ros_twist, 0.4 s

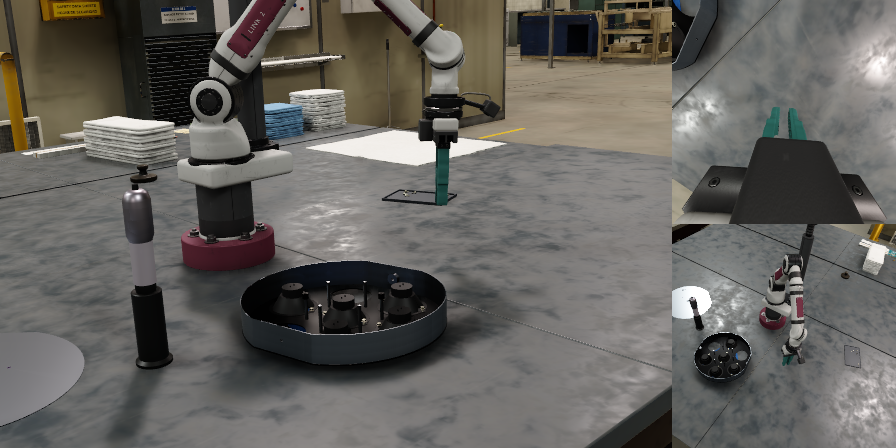R 305 245 112, 1 -7 -100, -75 66 -5, 12. Camera 1169 -741 435, -73 63 -27, 66 75 -5

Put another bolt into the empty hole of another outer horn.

twist: {linear: {x: -0.149, y: 0.167, z: -0.008}, angular: {x: 0.01, y: -0.06, z: 0.46}}
gripper: {position: 0.012}
